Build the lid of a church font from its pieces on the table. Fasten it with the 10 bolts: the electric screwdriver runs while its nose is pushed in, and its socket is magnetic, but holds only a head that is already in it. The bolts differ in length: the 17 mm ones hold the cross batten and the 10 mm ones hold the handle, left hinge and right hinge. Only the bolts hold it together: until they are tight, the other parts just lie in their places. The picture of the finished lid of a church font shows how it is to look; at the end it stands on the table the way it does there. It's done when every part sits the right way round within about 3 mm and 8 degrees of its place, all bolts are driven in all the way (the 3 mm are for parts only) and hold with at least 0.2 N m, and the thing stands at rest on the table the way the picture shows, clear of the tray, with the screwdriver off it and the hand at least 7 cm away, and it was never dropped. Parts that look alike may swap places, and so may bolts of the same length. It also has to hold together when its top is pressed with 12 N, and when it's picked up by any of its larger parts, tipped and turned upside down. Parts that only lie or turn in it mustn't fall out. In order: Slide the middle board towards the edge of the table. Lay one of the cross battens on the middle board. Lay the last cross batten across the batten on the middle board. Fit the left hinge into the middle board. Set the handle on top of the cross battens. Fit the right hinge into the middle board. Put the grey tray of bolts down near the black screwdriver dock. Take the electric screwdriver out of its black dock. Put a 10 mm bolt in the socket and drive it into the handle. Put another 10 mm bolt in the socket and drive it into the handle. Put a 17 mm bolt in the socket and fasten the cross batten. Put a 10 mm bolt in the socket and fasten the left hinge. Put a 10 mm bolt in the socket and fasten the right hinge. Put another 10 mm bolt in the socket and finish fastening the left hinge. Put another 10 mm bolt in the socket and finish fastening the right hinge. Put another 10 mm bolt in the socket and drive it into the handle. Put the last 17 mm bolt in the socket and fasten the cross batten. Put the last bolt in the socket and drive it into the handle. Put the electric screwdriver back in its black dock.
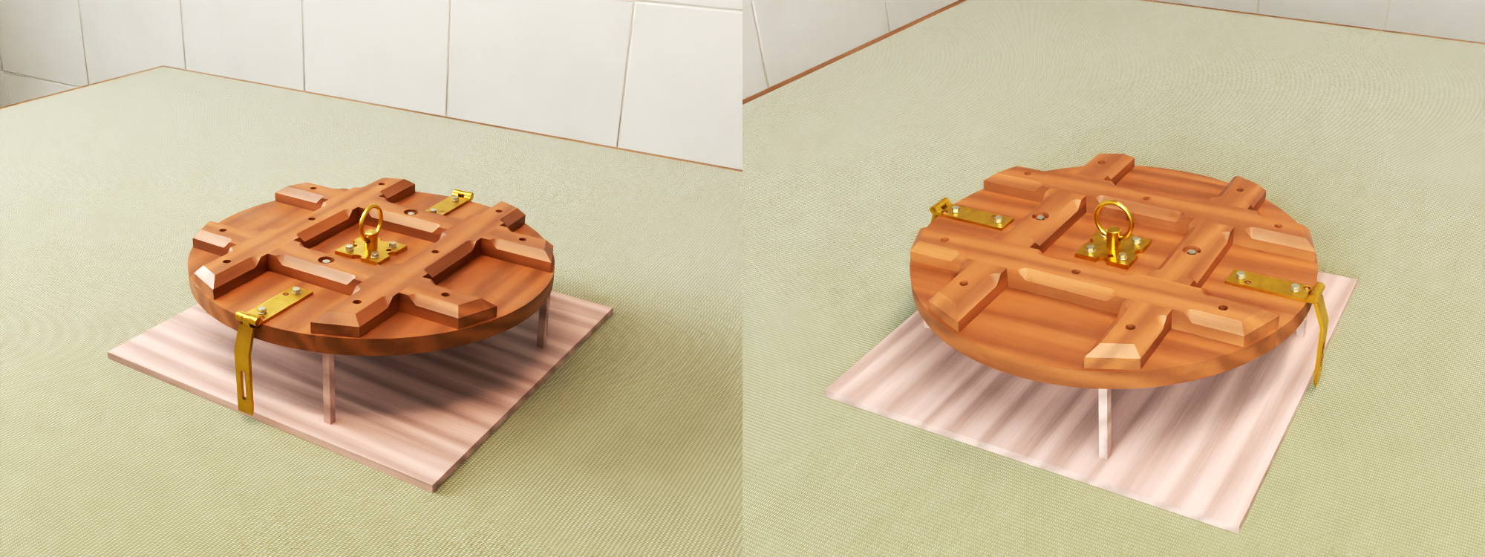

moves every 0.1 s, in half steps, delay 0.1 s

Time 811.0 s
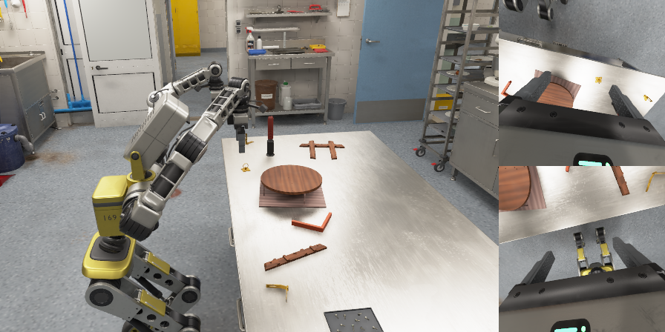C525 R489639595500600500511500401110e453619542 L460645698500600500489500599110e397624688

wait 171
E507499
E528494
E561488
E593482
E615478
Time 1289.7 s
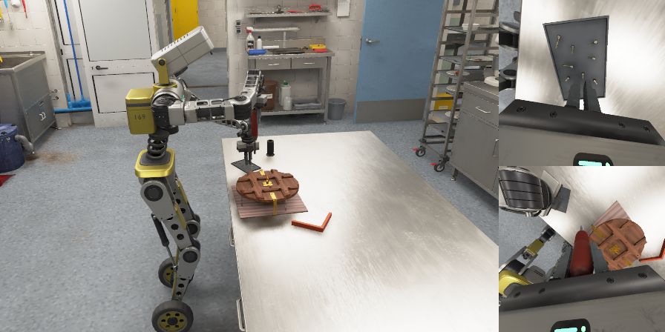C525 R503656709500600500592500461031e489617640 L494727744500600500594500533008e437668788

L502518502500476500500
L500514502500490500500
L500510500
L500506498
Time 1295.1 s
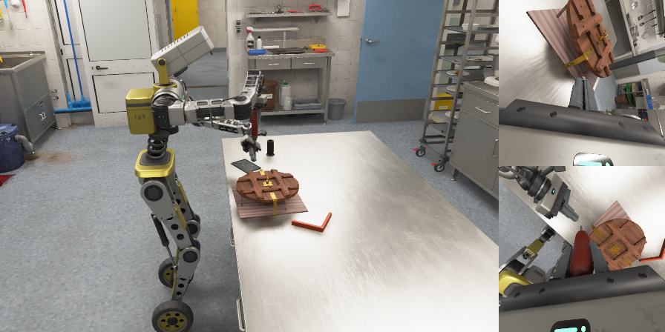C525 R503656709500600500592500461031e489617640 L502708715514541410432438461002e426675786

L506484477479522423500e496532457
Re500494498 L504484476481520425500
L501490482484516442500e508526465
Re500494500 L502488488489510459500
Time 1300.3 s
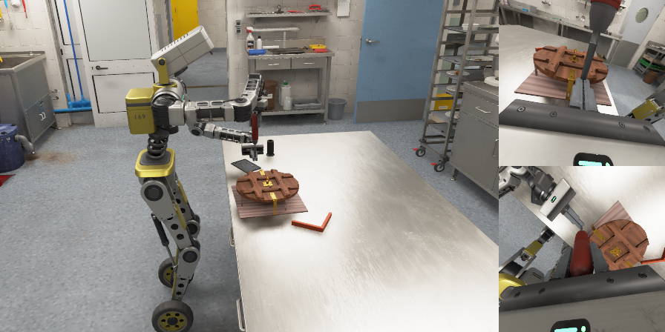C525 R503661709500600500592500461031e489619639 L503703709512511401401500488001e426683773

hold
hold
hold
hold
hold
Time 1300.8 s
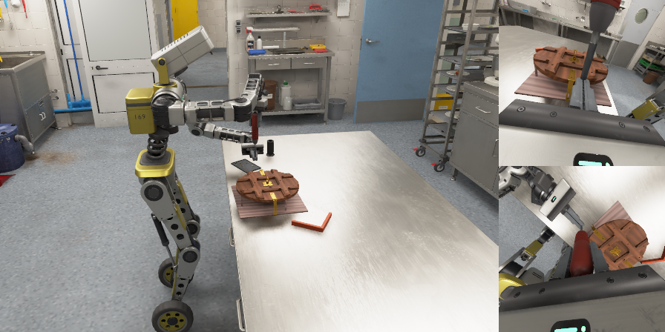C525 R503661709500600500592500461031e489618639 L503703709512511401401500488001e427683773

hold
hold
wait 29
L500500500498500500514
L500500500498500500513
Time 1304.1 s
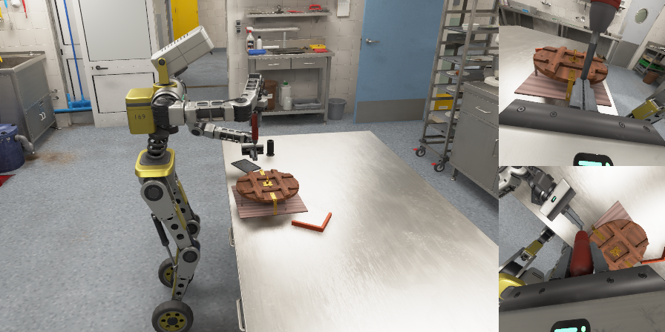C525 R503661709500600500592500461031e489619639 L503703709512510401401500488002e426683773

hold
hold
hold
L498500500
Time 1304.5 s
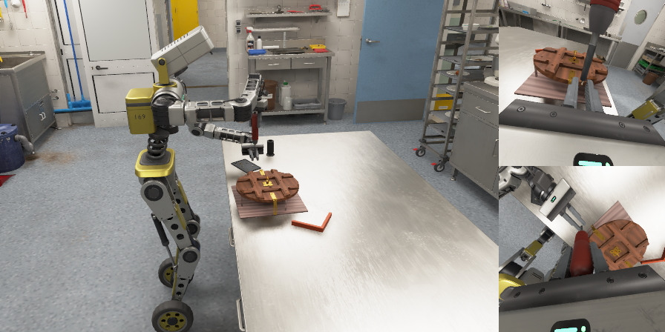C525 R503661709500600500592500461031e489619639 L503703709512510401401500488014e427683773

L498500502
L498498512502500500500
R500496498 L497498526502500502500
R501490492 L496502544508498512500
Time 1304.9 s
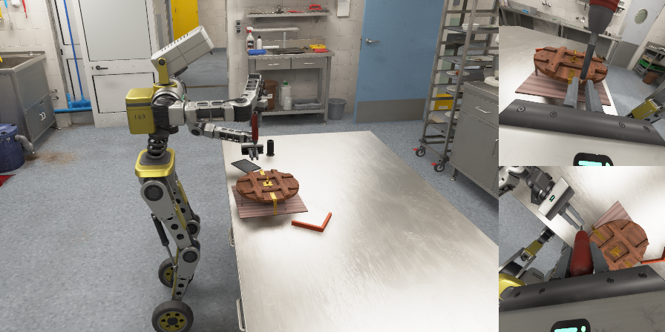C525 R503661709500600500592500461031e489619639 L503703710512510401401499488014e426683774

R501484482 L494508556516494525500
R505482458 L491516553527488543500
R510484431 L486526544537484557500
R516490409 L487530540540478562500
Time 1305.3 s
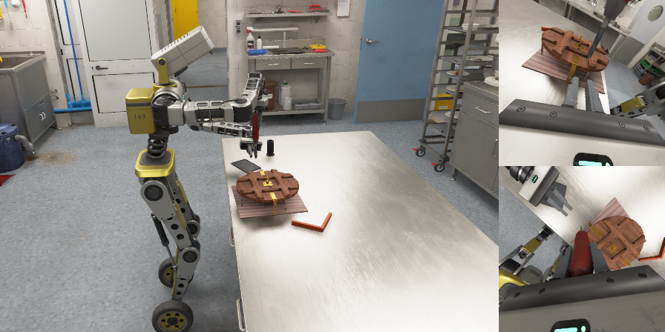C525 R504658703500600500592500461031e490618635 L501705721514528405405478480014e424679782

R519498402 L487532540542472562500
R519500402e485502412 L486532542542468560500
R519500404 L486530542542462558500e506464534
R519504404e475502421 L486530544543456554500
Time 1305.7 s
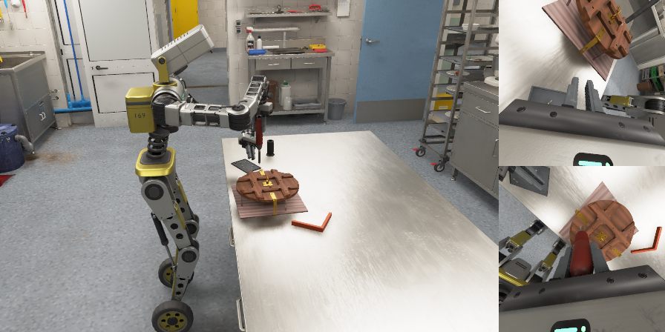C525 R508657682500600501592500461031e488619616 L498712730512562422429450450014e423669793

R521510406 L484532544544452550500e510482522
R517516428e476504441 L486524546545448545500
R509534451 L482530546546446541503
R508530477 L487522551545442534500
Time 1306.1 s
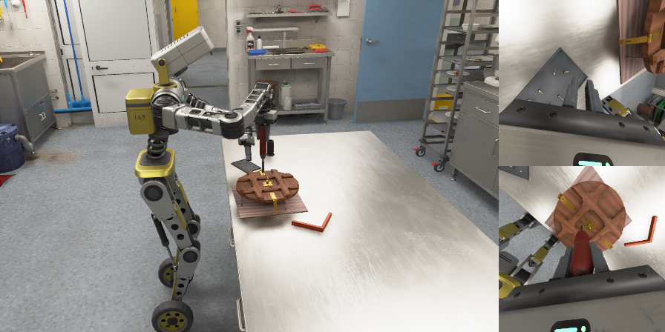C525 R512662664500600501592500461031e482621601 L495719740508587451472455415014e425665798

R503530492 L485524548545438530495
R500520500 L486522546545438522500
R500508500 L486520544544442518500
R500502500 L490514535534456512504
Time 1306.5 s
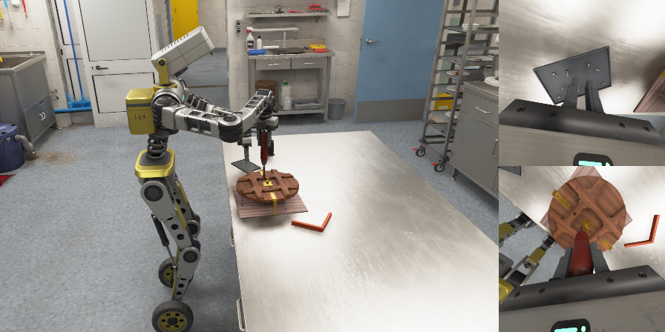C525 R513667662500600500592500461031e481624598 L492724750504599485520484403012e429663797

R500502500 L494510521523470508500
R500502500 L494506511511486504500
R500502502 L497502504
hold
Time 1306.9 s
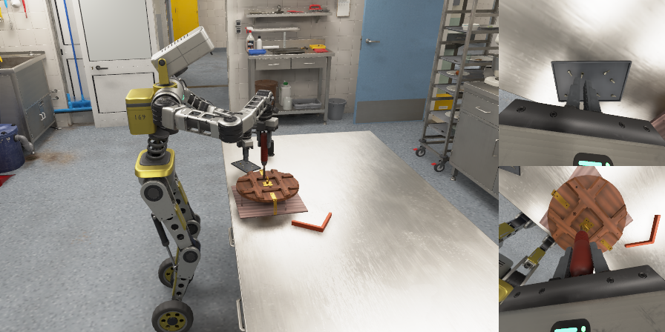C525 R513668662500600500592500461031e481624598 L491725754501600500539500408008e431664795

R500500500
hold
hold
hold
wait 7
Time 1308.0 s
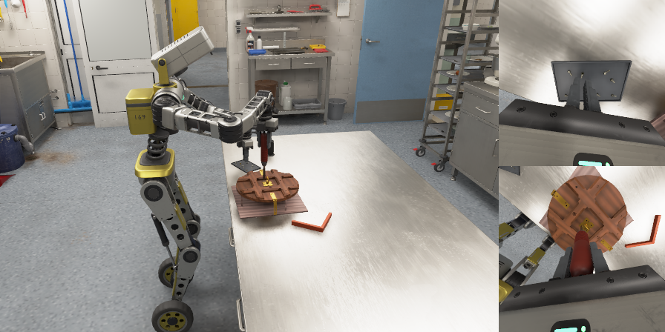C525 R513668662500600500592500461031e481624598 L491725754500600500538500408008e431664795

hold
hold
hold
hold
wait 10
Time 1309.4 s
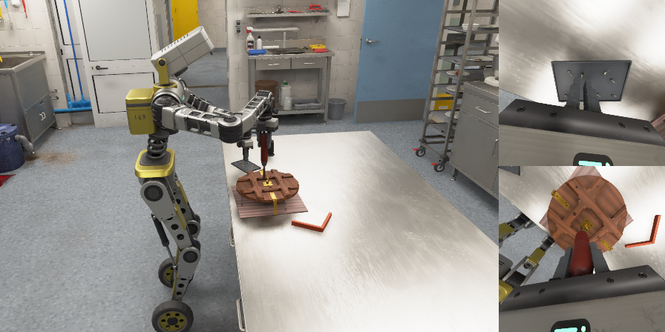C525 R513668662500600500592500461031e481624598 L491725754500600500538500408008e431664795

hold
hold
hold
hold
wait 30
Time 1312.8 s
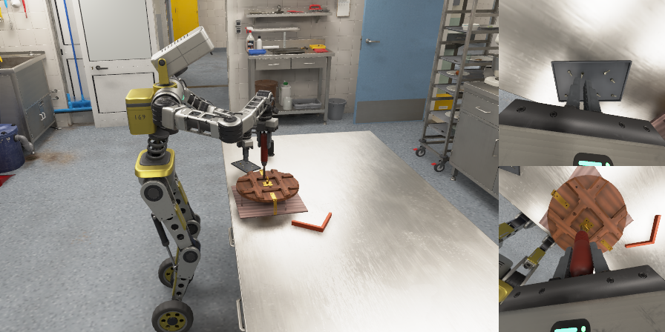C525 R513668662500600500592500461031e481624598 L491725754500600500538500408008e431664795

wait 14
R500500500 L498506500500498500500
L498514500
R500504500 L498518500
R502506500 L498518502
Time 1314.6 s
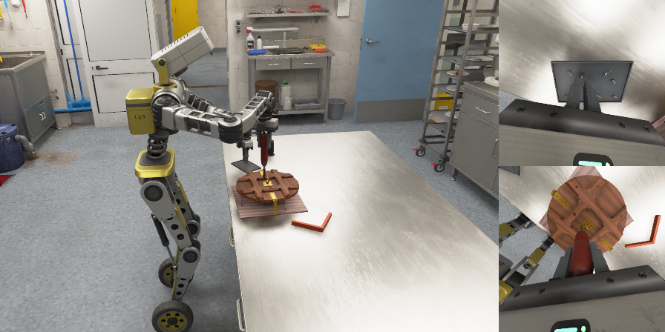C525 R513669662500600500592500461031e481625598 L490727754500600500539500408008e431665795

R500506500 L498516502
R500504502 L500512500
R500504502 L500508500
R498504500 L500504500
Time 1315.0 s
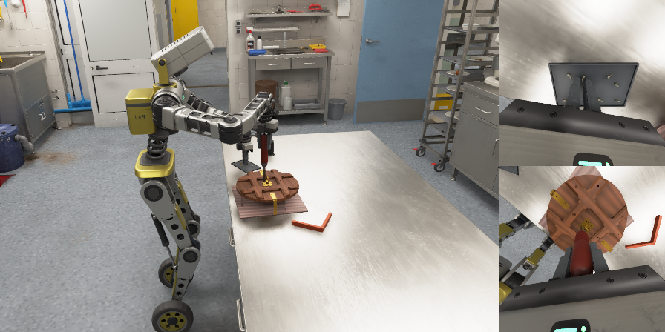C525 R513670662500600500592500461031e481625598 L490730754500600500539500408008e430666794

R498502500
hold
hold
L500502500500500500492
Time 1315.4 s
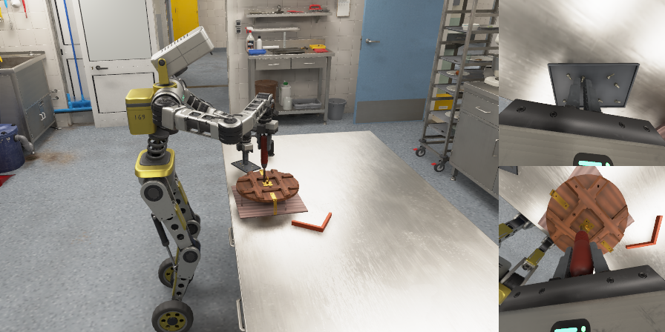C525 R513671662500600500592500461031e481626598 L490730754500600500539500408008e430666794

hold
hold
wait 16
R500502500 L498498500
R500504500 L500490500
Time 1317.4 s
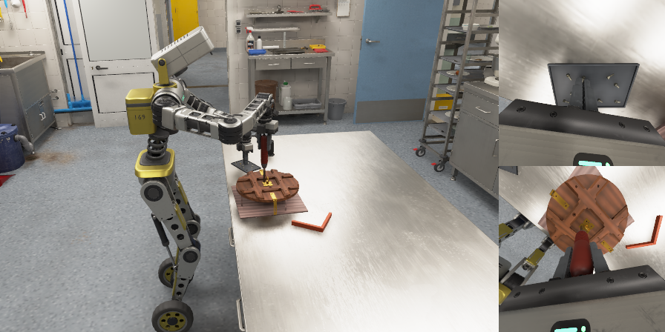C525 R513671662500600500592500461031e481626598 L490730754500600500539500408002e431666794

R500510500 L500472498498502500500
R498514500 L503454492492508497500
L508452477481524493500
L511460461469542490500
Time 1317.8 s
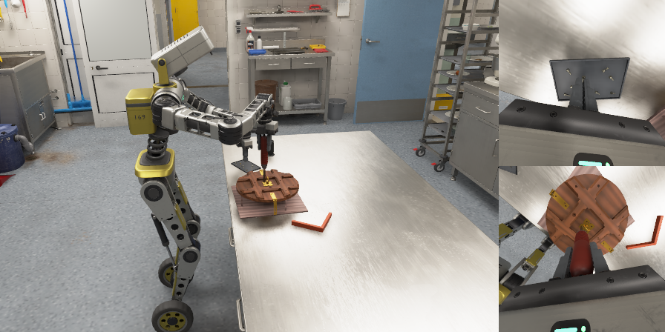C525 R513672662500600500592500461031e481626598 L490724753502600496534495406002e430664796

L515472450458556484500
L518478442451562477500
R500510500 L519480438450564471500
L519478436452562463500
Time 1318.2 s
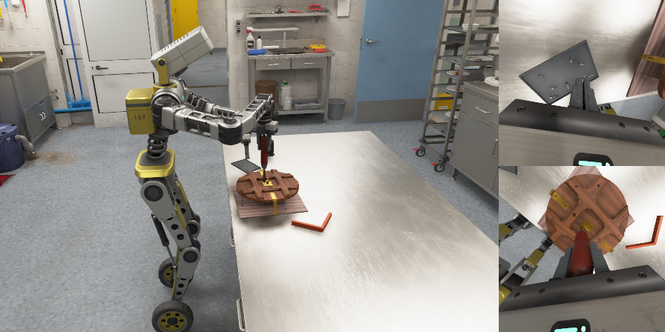C525 R513672662501600500592500461031e481626598 L494717742507593463491464407002e428662798

R502510498 L517478438451558457500
L517478438451556453500
L519476440453550445500
L519476440454546441500e489542459
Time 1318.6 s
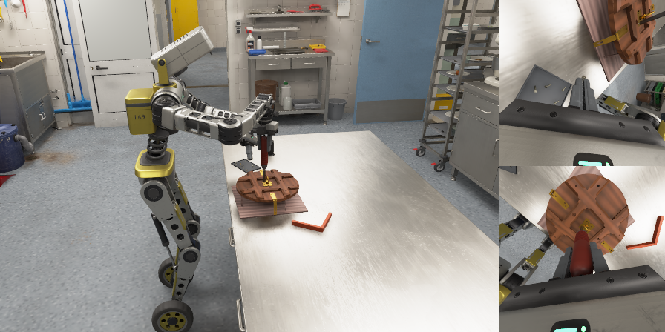C525 R513672662500600500592500461031e481626598 L497712728510570429442447439002e426666796

L518474442454540437500
L518472444455534433500
L517474448457526431500
R500508500 L515476452459520432500
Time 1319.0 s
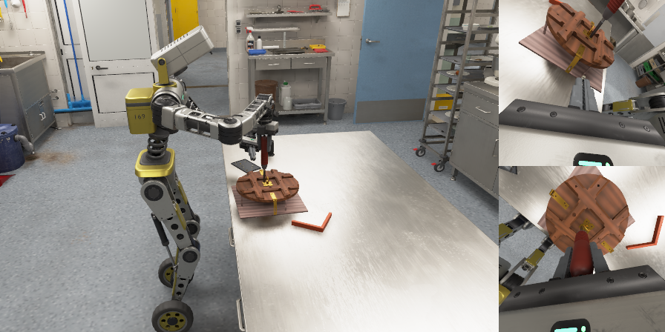C525 R513672662500600500592500461031e481626598 L501707716513536408408469475002e425675786

L509480463467514445500
L507486475478510464500
L504494487489506482500
hold
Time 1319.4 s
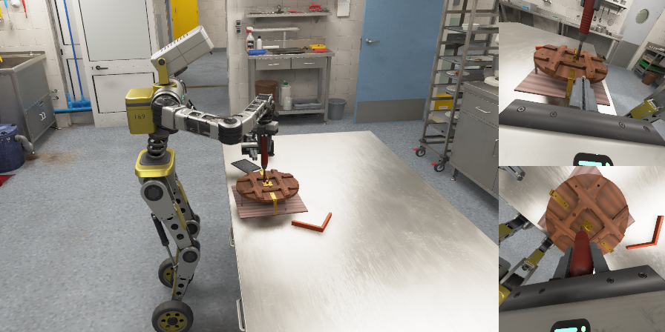C525 R513672662500600500592500461031e481626598 L503703709512510401401499488002e427682775

R500510500
hold
hold
R500508498
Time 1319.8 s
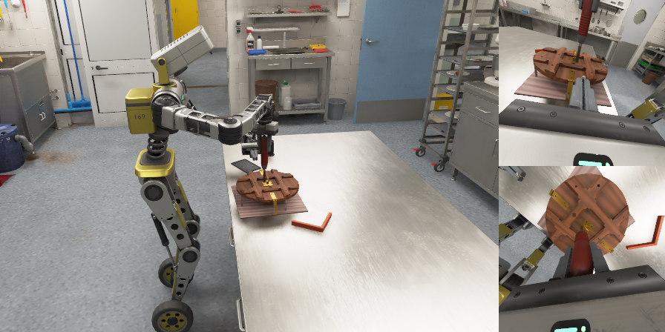C525 R513672662500600500592500461031e481626598 L503703709512510401401500488002e427682774

hold
L500500500
R500508500
hold
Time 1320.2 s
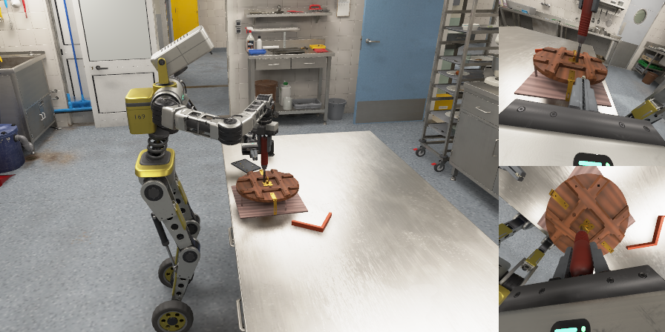C525 R513672662500600500592500461031e481626598 L503703709512510401401500488002e427682774

R500510500
hold
hold
hold
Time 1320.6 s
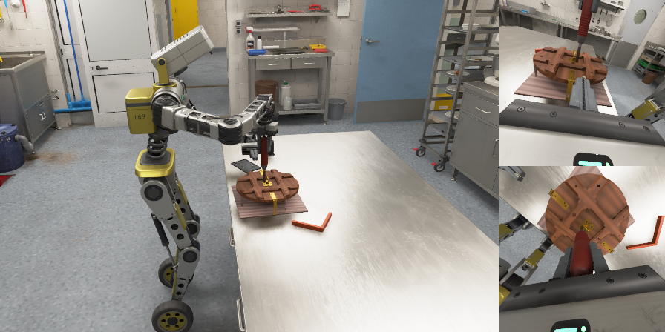C525 R513673662500600500592500461031e481626598 L503703709512510401401500488002e427682774

hold
hold
hold
hold
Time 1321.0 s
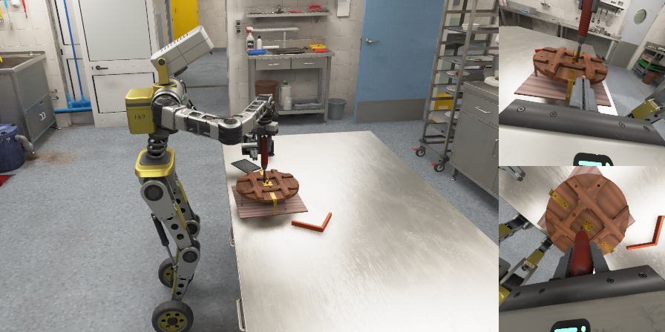C525 R513673662500600500592500461031e481626598 L503703709512510401401500488002e427682774

hold
hold
hold
hold
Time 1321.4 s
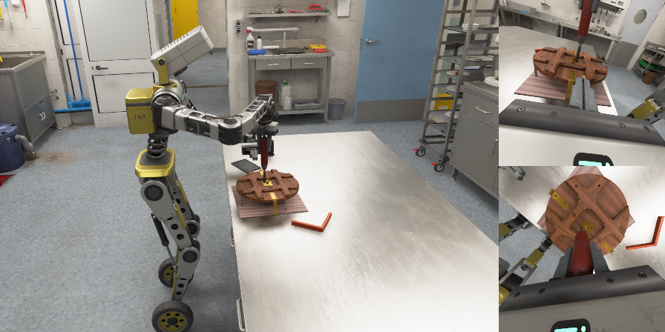C525 R513673662500600500592500461031e481626598 L503703709512510401401500488002e427682774

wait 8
R500504500
R500500500
R500494500
R500484500
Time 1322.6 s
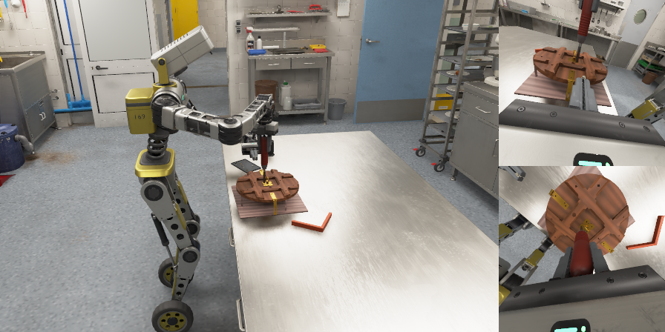C525 R513672662500600500592500461031e481626598 L503703709512510401401500488002e427682774

R500466502
R498450510
R493448529
R489454553
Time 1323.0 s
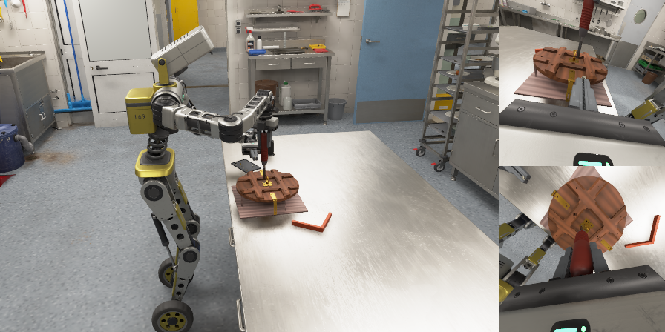C525 R513666663500600500592500461031e481624599 L503703709512510401401499488002e427682774

R485464574
R482474588e526480572
R482482592
R480486592e519480578
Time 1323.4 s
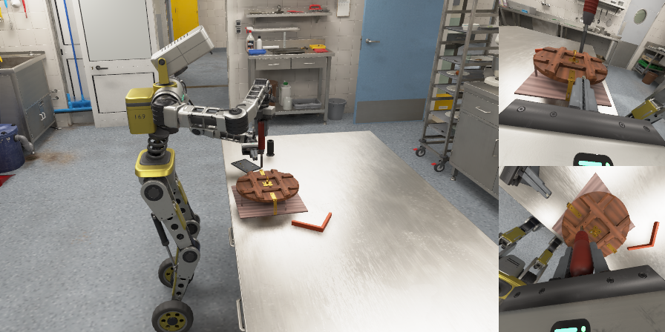C525 R510659678500600500592500461031e487620611 L503703709512510401401499488002e427682774

R480486592e513468577 Le498508500
R482482592
R483486584
R483492572e499486565
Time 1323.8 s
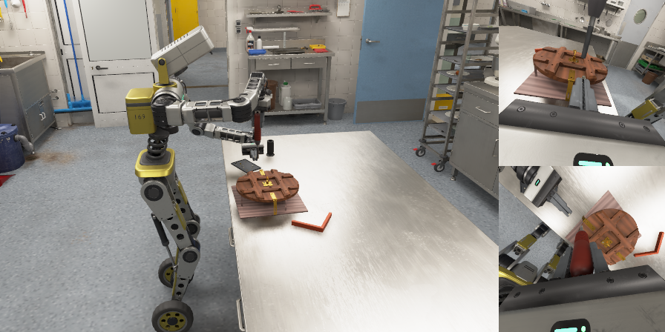C525 R506656698500600500592500461031e489614629 L503703709512510401401499488002e427683774

R488502547
R494506523
R498506510
R500504502
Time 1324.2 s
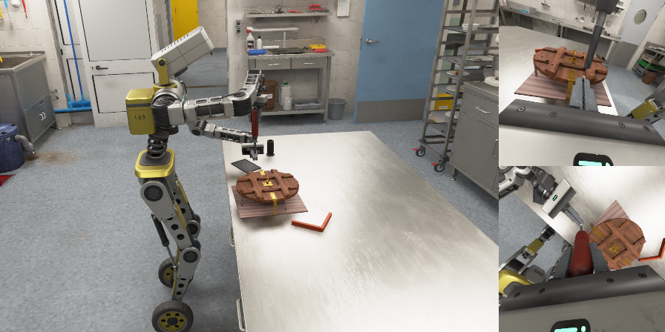C525 R503656709500600500592500461031e489613639 L503703709512510401401499488002e427683774

R500502500
hold
R500498500
hold
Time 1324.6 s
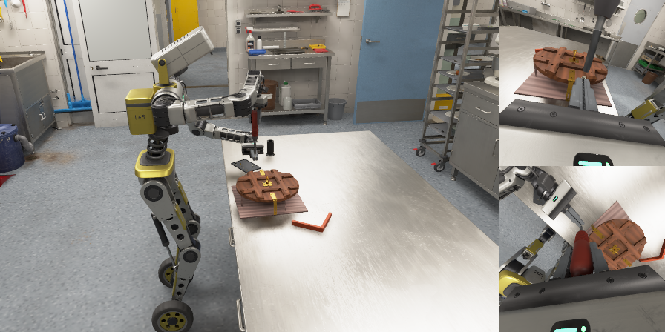C525 R503657709500600500592500461031e489613639 L503703709512510401401499488002e427683774

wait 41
R500500500
R500502502
R500506502
R500508500
R500508500
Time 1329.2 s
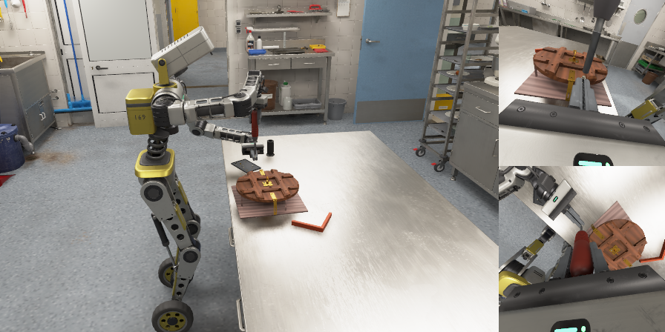C525 R503657709500600500592500461031e489614639 L503703709512510401401499488002e427683774

R500506500
R500506500
R498508498
R498508498
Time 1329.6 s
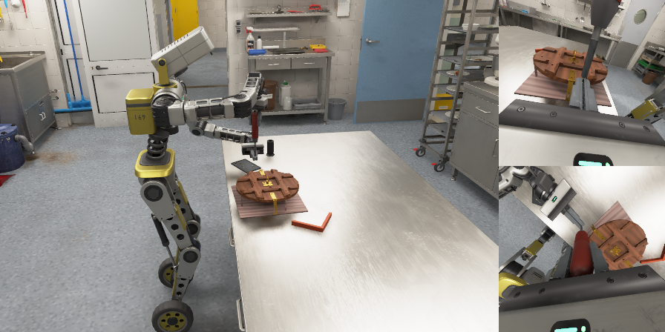C525 R503659709500600500592500461031e489615639 L503703709512510401401499488002e427683774

R500510500
R500512500
hold
R500508500
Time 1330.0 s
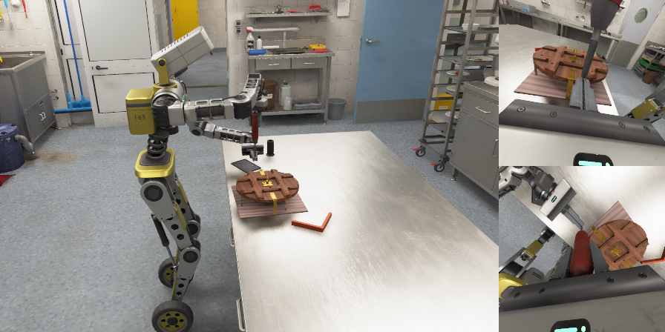C525 R503661709500600500592500461031e489616639 L503704709512511401401499488001e427683774

R500508500
R500506500
R498502500 L500494500
R498498500
